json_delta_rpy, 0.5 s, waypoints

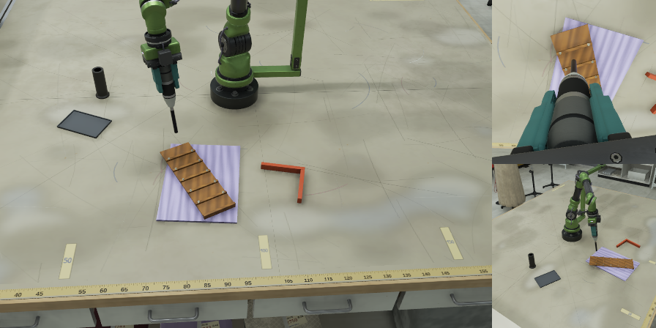R 311 -205 263, 12 9 -99, -35 94 4, 36. Camera 1506 -97 1079, -73 7 -68, 8 100 2

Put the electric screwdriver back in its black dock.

{"arm": {"position": {"x": -153.9, "y": -120.9, "z": 30.3}, "rotation": {"roll": -2.1, "pitch": 3.7, "yaw": -5.9}, "grip": 0.00}}
